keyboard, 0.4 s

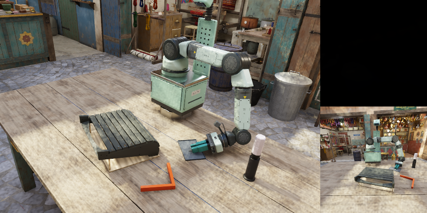R 191 693 911, -94 34 -5, 6 0 -100, 12. Camera 713, 2 47 88, 100 -5 0

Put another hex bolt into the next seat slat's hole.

> x6
